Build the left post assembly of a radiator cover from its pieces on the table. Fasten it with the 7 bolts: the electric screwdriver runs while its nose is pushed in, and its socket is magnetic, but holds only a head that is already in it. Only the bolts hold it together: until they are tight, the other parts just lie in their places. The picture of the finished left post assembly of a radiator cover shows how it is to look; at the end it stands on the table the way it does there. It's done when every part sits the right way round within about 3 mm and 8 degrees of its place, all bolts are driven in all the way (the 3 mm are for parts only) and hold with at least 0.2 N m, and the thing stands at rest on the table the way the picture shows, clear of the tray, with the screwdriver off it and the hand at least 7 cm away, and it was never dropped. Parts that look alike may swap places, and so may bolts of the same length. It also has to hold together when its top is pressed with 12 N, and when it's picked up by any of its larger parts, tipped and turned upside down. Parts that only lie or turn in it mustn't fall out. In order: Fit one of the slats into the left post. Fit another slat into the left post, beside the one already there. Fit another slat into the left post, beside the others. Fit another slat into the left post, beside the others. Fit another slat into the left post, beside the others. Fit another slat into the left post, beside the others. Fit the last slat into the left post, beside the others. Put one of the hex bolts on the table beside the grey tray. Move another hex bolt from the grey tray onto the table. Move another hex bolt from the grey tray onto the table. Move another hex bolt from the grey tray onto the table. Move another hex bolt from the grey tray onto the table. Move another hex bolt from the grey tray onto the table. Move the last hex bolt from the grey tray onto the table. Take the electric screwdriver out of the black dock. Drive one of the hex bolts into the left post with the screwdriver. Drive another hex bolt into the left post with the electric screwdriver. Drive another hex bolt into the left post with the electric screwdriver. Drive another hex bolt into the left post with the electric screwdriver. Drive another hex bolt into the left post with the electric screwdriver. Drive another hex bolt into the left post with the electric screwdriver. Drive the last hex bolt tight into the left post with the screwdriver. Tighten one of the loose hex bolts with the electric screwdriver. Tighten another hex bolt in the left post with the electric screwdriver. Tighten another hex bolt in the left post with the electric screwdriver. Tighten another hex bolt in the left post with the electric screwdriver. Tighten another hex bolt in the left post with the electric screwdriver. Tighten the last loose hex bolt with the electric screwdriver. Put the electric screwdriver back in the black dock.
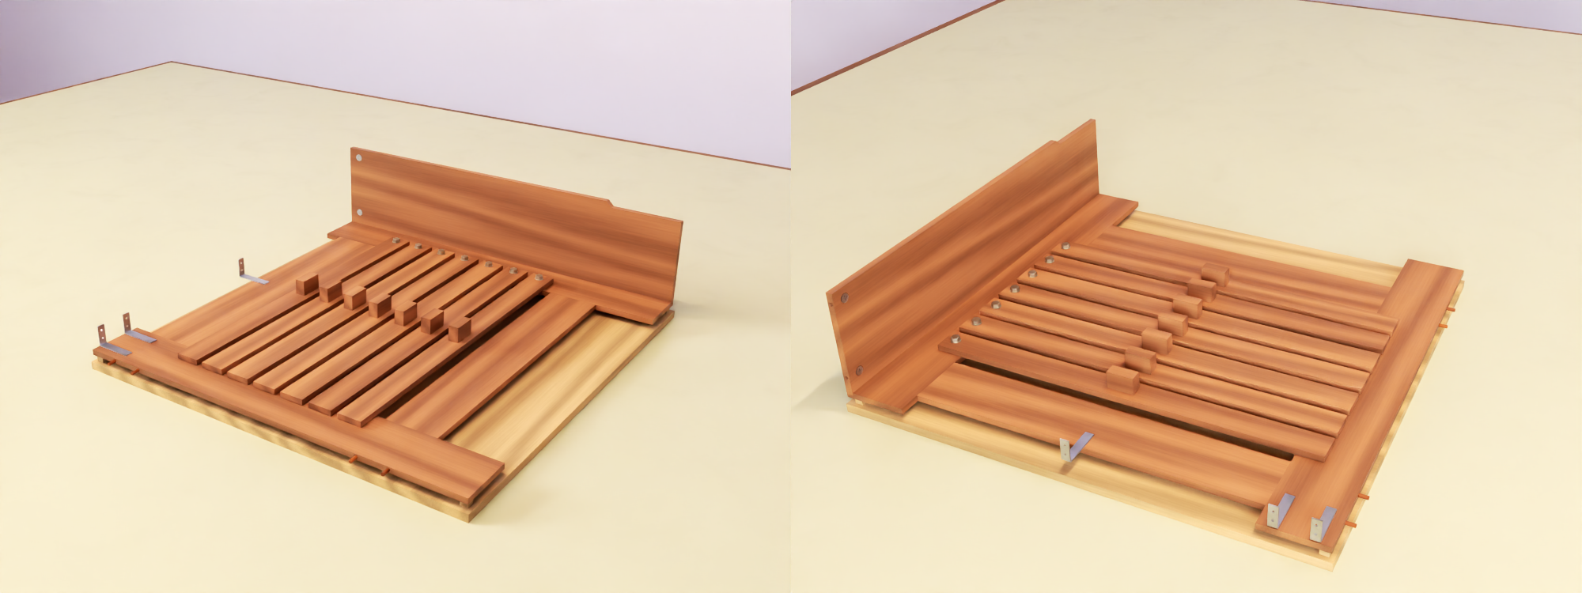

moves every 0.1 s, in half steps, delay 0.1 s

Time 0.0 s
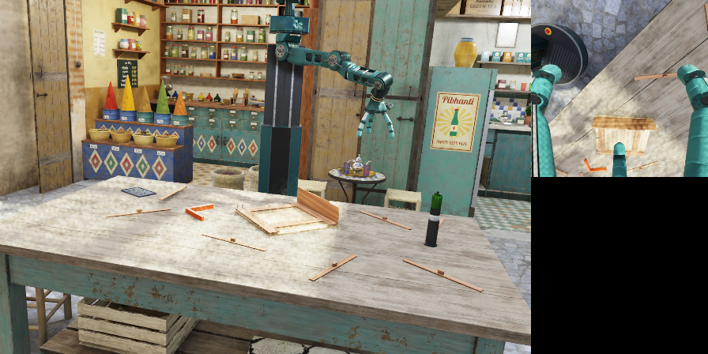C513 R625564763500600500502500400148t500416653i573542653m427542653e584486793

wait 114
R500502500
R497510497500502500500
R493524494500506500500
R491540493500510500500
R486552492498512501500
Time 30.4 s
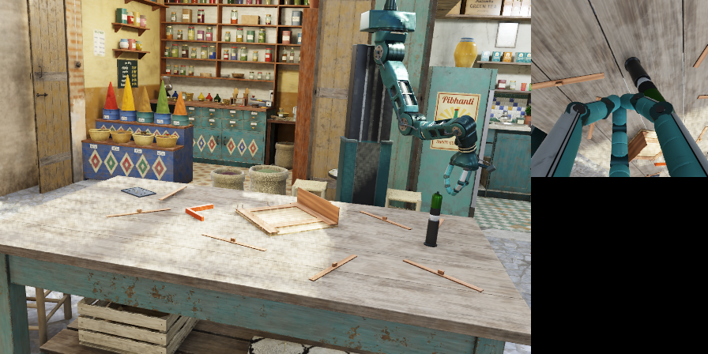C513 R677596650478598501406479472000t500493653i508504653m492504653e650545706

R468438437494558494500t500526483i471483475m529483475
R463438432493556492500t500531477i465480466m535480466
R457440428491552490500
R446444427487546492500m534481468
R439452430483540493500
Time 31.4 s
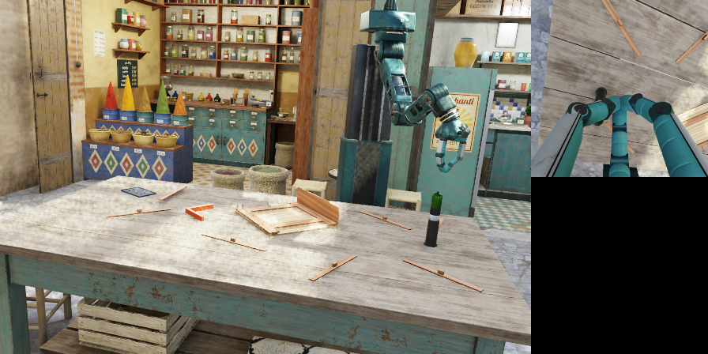C513 R647570613489599487412497548000t500495653i506503652m494503652e634534691

R413474442480520502500
R412470445480522502500
R410466450480524502500
R407462455481526500500
R404462458482530497500
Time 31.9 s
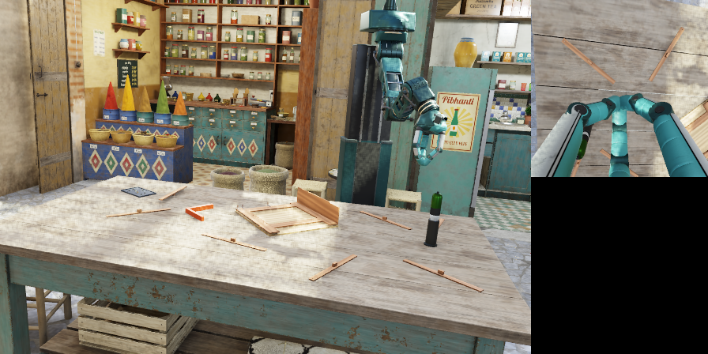C513 R622561598484595473425506566000t500495653i506503652m494503652e624529687

R405460462483534493500
R405458466484538489500
R408456469484540482500
R411454473482544478500
R415448478482546477500
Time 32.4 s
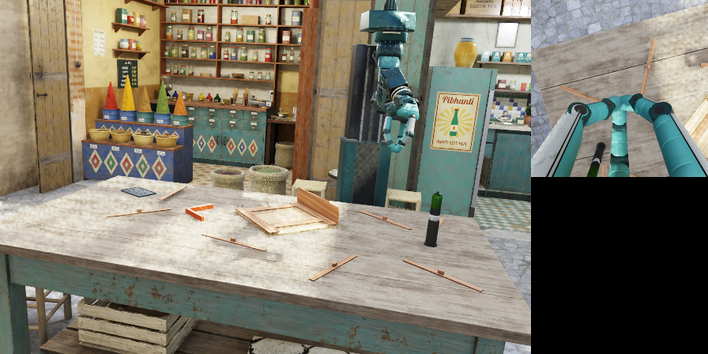C513 R597549589485592465455525586000t500495653i506503652m494503652e613523685

R418444481481546475500
R414440482479544475500
R413440480479544475500
R418442483480540479500
R428446486482534483500
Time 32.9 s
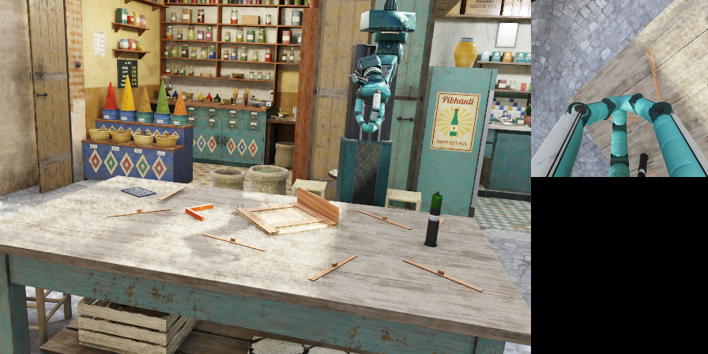C513 R574534583490588454500547589000t500495653i506503652m494503652e603515683

R439456489485528486500
R453466490489524491500
R466476492492518494500
R477484493493512498500
R486492496
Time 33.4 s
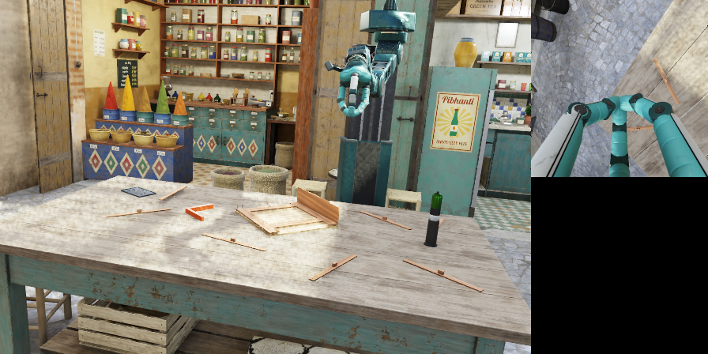C513 R562525581487584447521554581000t500495653i506503652m494503652e599509682

hold
hold
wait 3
R500502500
R500512500
R500524500e500524500
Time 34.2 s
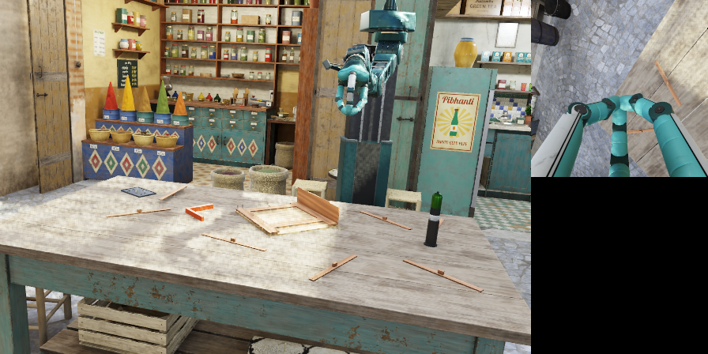C513 R561525581487584447521555581000t500495653i506503652m494503652e599509682

R500534500e499538498
R500544500e499548498
R499550498e499554498
R500560500e499562498
R500566500e499570498
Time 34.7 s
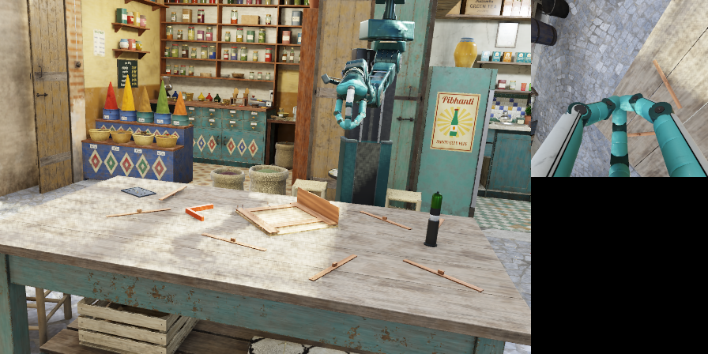C513 R561539581487584447521555581000t500495653i506503652m494503652e599521683

R500570500e499578496
R500572500e496584495
R500570500e495588491
R499568498e494590489
R499564498e494590487
